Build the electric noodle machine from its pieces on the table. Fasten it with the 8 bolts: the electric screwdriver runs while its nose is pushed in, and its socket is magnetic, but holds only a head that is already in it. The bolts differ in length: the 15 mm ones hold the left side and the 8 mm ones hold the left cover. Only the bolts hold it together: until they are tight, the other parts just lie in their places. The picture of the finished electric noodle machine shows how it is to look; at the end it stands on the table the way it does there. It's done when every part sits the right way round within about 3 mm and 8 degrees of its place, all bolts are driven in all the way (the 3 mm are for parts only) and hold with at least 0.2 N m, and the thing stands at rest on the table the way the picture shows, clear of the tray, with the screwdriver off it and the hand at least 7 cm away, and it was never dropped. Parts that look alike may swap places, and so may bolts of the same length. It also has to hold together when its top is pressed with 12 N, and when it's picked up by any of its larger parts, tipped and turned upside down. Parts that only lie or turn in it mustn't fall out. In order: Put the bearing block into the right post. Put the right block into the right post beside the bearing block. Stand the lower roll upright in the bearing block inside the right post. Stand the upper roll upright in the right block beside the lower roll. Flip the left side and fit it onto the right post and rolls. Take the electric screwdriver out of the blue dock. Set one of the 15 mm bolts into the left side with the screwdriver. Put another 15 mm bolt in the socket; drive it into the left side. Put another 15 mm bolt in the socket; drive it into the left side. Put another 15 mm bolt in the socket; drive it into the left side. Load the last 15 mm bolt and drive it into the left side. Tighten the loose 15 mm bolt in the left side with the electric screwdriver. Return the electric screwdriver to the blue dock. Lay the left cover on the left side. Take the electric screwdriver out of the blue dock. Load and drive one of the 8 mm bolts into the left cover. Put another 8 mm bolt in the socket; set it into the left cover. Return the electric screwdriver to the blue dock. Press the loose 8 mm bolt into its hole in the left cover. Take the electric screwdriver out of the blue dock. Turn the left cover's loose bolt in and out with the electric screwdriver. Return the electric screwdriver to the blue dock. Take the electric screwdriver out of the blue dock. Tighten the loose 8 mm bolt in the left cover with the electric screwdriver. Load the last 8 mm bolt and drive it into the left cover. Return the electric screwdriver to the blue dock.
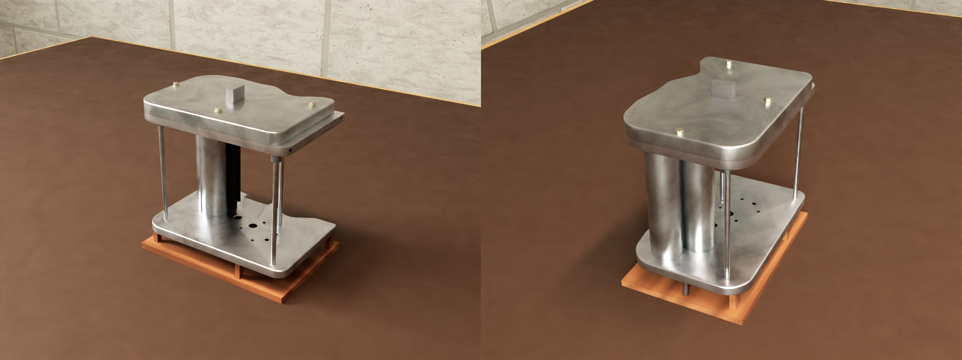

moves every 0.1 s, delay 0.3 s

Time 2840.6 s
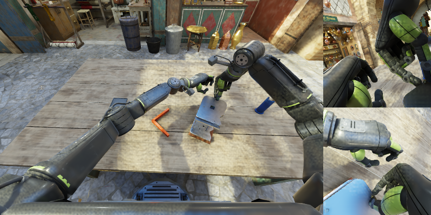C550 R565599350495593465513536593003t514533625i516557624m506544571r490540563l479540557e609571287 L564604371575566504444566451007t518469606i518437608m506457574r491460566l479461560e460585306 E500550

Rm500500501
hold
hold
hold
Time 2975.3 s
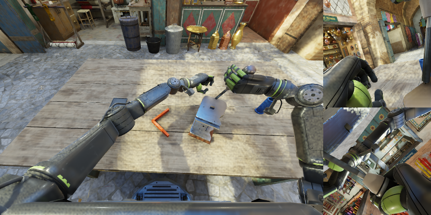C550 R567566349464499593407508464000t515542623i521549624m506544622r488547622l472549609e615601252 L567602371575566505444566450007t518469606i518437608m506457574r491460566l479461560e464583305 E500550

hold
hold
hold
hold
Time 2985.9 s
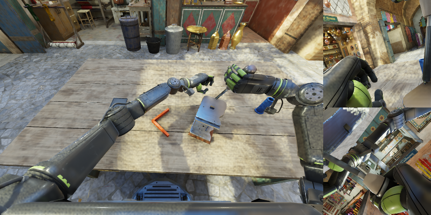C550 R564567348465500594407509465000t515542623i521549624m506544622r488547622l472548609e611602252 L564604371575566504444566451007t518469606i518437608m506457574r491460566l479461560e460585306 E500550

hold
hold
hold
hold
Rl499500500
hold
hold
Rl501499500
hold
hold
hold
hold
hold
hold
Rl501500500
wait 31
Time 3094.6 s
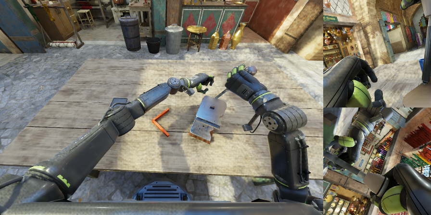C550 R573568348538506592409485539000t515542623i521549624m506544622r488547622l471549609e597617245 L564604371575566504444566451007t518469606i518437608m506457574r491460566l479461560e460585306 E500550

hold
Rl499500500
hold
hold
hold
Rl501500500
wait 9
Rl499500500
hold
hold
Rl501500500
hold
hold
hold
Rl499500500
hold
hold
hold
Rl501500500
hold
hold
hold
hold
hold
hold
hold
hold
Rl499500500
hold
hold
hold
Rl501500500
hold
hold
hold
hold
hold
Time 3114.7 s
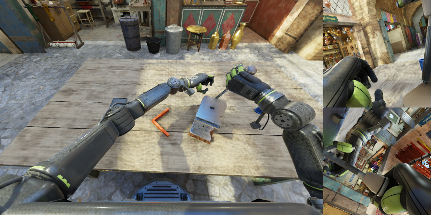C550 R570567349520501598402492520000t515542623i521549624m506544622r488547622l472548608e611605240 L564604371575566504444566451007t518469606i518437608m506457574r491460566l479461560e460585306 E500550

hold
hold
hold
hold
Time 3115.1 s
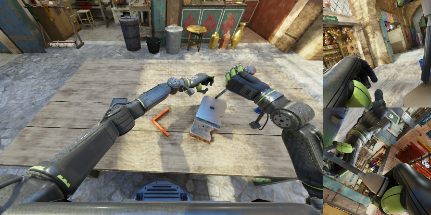C550 R570567349520501598402492520000t515542623i521549624m506544622r488547622l472548609e611605240 L564604371575566504444566451007t518469606i518437608m506457574r491460566l479461560e460585306 E500550

Rl501499499
hold
hold
hold
Rl500501500
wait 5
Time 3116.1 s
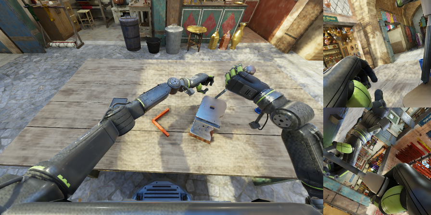C550 R570567349520501598402492520000t515542623i521549624m506544622r488547622l472548608e611605240 L564604371575566504444566451007t518469606i518437608m506457574r491460566l479461560e460585306 E500550

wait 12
Rl499500500
hold
Rt503525488
Rl501500500
hold
hold
hold
hold
hold
hold
hold
hold
hold
Rl499500500
hold
hold
Rl501500500
hold
hold
hold
hold
hold
hold
hold
hold
hold
hold
hold
Rl499500500
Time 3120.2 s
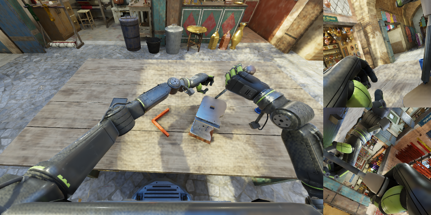C550 R570567349520501598402492520000t515542623i521549624m506544622r488547622l472548609e611605240 L564604371575566504444566451007t518469606i518437608m506457574r491460566l479461560e460585306 E500550

hold
hold
Rl501500500
hold
hold
hold
R499499499
R499500499
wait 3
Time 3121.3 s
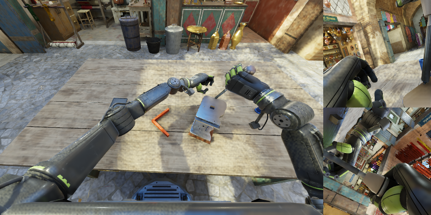C550 R570567349520501598402492520000t515542623i521549624m506544622r488547622l472549609e611605240 L564604371575566504444566451007t518469606i518437608m506457574r491460566l479461560e460585306 E500550

hold
hold
Rl499500500
hold
hold
Rl501500500
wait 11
Rl499500500
hold
hold
Rl501500500
hold
hold
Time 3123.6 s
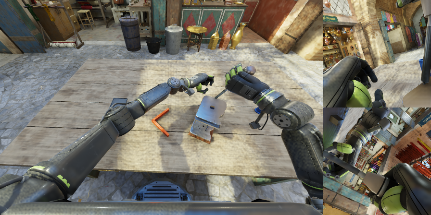C550 R570567349520501598402492520000t515542623i521549624m506544622r488547622l472549609e611605240 L564604371575566504444566451007t518469606i518437608m506457574r491460566l479461560e461585306 E500550

hold
hold
hold
hold
hold
hold
hold
hold
hold
Rl499500500
hold
hold
Rl501500500
hold
hold
hold
hold
hold
hold
hold
hold
hold
hold
hold
hold
hold
Rl499500500
hold
hold
Rl501500500
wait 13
Rl499500500
hold
hold
Rl501500500
hold
hold
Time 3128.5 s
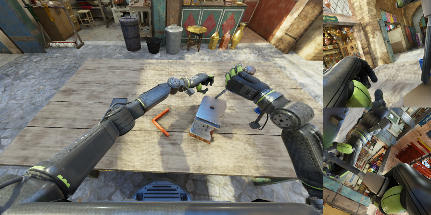C550 R570567349520501598402492520000t515542623i521549624m506544622r488547622l472549609e611605240 L564604371575566504444566451007t518469606i518437608m506457574r491460566l479461560e461585306 E500550

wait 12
Rl499500500
hold
hold
Rl501500500
hold
hold
hold
hold
hold
hold
hold
hold
hold
R499498499
R499497498
hold
hold
hold
Rl499500500
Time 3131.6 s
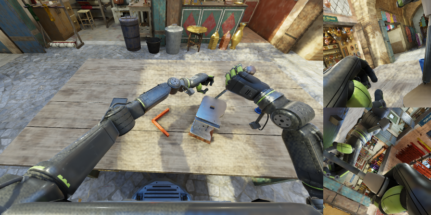C550 R570567349520501598402492520000t515542623i521549624m506544622r488547622l472549609e611605240 L564604371575566504444566451007t518469606i518437608m506457574r491460566l479461560e460585306 E500550

R498497499
hold
Rl501500500
hold
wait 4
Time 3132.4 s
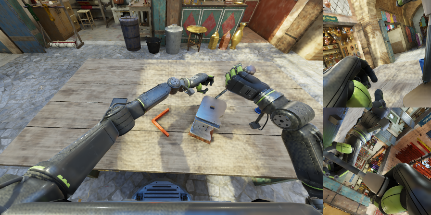C550 R569567348520501598402492520000t515542623i521549624m506544622r488547622l472549609e611605240 L564604371575566504444566451007t518469606i518437608m506457574r491460566l479461560e460585306 E500550

hold
Rl499500500
hold
hold
Rl501500500
hold
hold
hold
hold
Rl499500500
hold
hold
Rl501500500
hold
hold
hold
Rl499500500
hold
hold
hold
Rl501499500
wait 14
Rl499500500
hold
hold
Rl501500500
hold
hold
hold
hold
hold
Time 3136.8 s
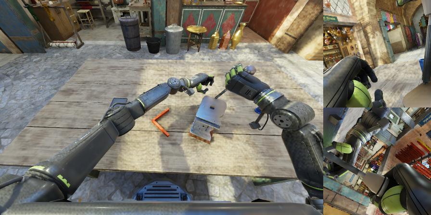C550 R569567348520501598402492520000t515542623i521549624m506544622r488547622l471549609e611605240 L564604371575566504444566451007t518469606i518437608m506457574r491460566l479461560e460585306 E500550

hold
hold
hold
hold
hold
hold
hold
hold
Rl499500500
hold
hold
Rl501499500
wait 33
Rl499500500
hold
hold
Rl501500500
hold
hold
hold
hold
hold
hold
hold
hold
hold
R501498499
hold
Rt503524489
R499498499
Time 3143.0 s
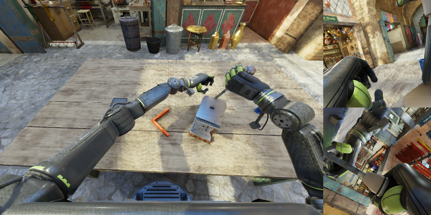C550 R569567348520501598402492520000t515542623i521549624m506544622r488547622l472548609e611605240 L564604371575566504444566451007t518469606i518437608m506457574r491460566l479461560e460585306 E500550

hold
hold
hold
hold
hold
hold
hold
hold
Rl500499499
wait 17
Rt503525488
hold
hold
hold
hold
hold
hold
Rl501501501
hold
hold
Rl500499500
hold
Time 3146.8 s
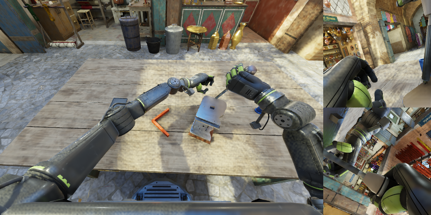C550 R570567349520501598402492520000t515542623i521549624m506544622r488547622l473549609e611605240 L564604371575566504444566451007t518469606i518437608m506457574r491460566l479461560e460585306 E500550

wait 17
Rt503524489
hold
hold
hold
hold
hold
hold
hold
hold
hold
hold
hold
hold
hold
hold
hold
Rl501499499
hold
hold
Rl499500500
hold
hold
hold
hold
hold
hold
hold
hold
Rl501500500
hold
hold
hold
hold
Rl499500500
hold
hold
hold
Rl501500500
hold
hold
hold
hold
hold
hold
hold
hold
hold
hold
hold
Rl499500500
hold
hold
Rl501500500
hold
R499499499 L499500499
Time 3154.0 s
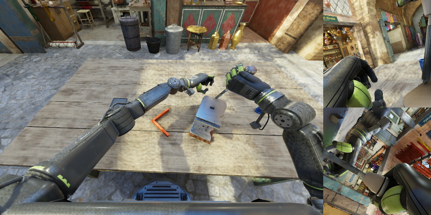C550 R570567349520501598402492520000t515542623i521549624m506544622r488547622l471548609e611605240 L564604371575566504444566451007t518469606i518437608m506457574r491460566l479461560e460585306 E500550

R499500499l500499500e500503500
L499500498
hold
hold
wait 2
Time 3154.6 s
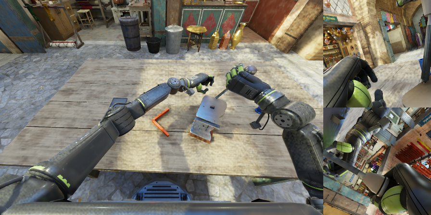C550 R570567349520501598402492520000t515542623i521549624m506544622r488547622l472548609e611605240 L564604371575566504444566451007t518469606i518437608m506457574r491460566l479461560e460585306 E500550

hold
hold
hold
hold
Rl501500500
R499499499
hold
R499500500
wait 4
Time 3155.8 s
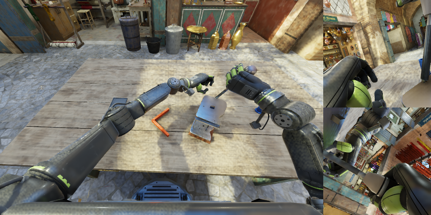C550 R570567349520501598402492520000t515542623i521549624m506544622r488547622l472548609e611605240 L564604371575566504444566451007t518469606i518437608m506457574r491460566l479461560e460585306 E500550

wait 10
Rl499500500
hold
Ri498479488
Rl501499500
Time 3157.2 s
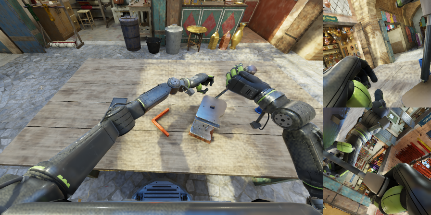C550 R570567349520501598402492520000t515542623i521549624m506544622r488547622l472548609e611605240 L564604371575566504444566451007t518469606i518437608m506457574r491460566l479461560e460585306 E500550

hold
hold
hold
hold
Rl501500499
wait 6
R498500499
hold
hold
R499500500
hold
hold
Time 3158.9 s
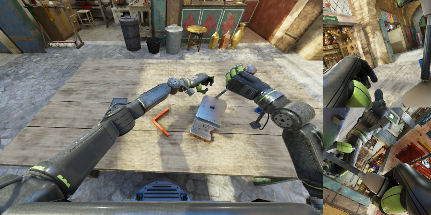C550 R570567349520501598402492520000t515542623i521549624m506544622r488547622l472547608e611605240 L564604371575566504444566451007t518469606i518437608m506457574r491460566l479461560e460585306 E500550

hold
hold
hold
hold
hold
hold
hold
hold
Ri498478487
hold
hold
Rt503525488
hold
hold
Rl500501501
hold
hold
Rl501499500
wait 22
Rt503524489l500500499
hold
hold
hold
hold
hold
hold
hold
hold
hold
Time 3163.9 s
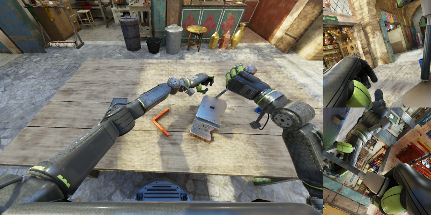C550 R570567349520501598402492520000t515542623i521549624m506544622r488547622l472548608e611605240 L564604371575566504444566451007t518469606i518437608m506457574r491460566l479461560e460585306 E500550

hold
hold
hold
hold
hold
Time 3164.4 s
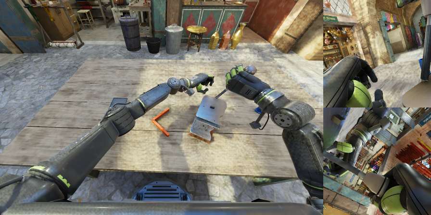C550 R570567349520501598402492520000t515542623i521549624m506544622r488547622l472548608e611605240 L564604371575566504444566451007t518469606i518437608m506457574r491460566l479461560e460585306 E500550

hold
hold
hold
hold
hold
hold
Rt503525488
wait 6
R498501500
hold
R498501499
hold
hold
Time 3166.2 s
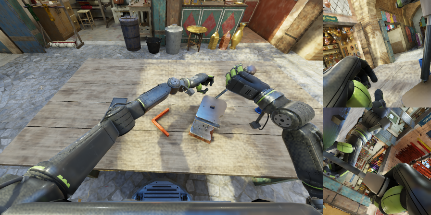C550 R570567349520501598402492520000t515542623i521549624m506544622r488547622l472548608e611605240 L564604371575566504444566451007t518469606i518437608m506457574r491460566l479461560e460585306 E500550

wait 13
Rl501501501
hold
hold
Rl500499500
hold
hold
hold
hold
hold
hold
hold
hold
hold
hold
Rl501500500
hold
hold
hold
hold
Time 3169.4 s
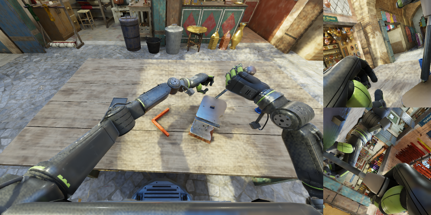C550 R570567349520501598402492520000t515542623i521549624m506544622r488547622l472548609e611605240 L564604371575566504444566451007t518469606i518437608m506457574r491460566l479461560e461585306 E500550

hold
hold
hold
hold
hold
hold
hold
hold
hold
hold
hold
Rl500499499
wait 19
Rl501501501
hold
Rl501500500
hold
hold
hold
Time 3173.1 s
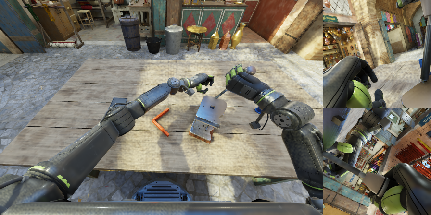C550 R570567349520501598402492520000t515542623i521549624m506544622r488547622l472548609e611605240 L564604371575566504444566451007t518469606i518437608m506457574r491460566l479461560e461585306 E500550

hold
hold
hold
Rt504525489l499500500
hold
Rt504525488
Rl501500500
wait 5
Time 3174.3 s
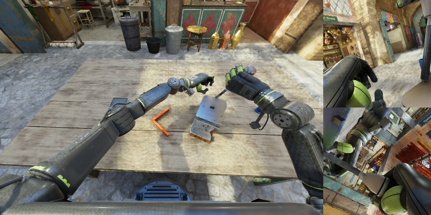C550 R570567349520501598402492520000t515542623i521549624m506544622r488547622l472548609e611605240 L564604371575566504444566451007t518469606i518437608m506457574r491460566l479461560e461585306 E500550

hold
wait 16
R498501500
hold
R499502501
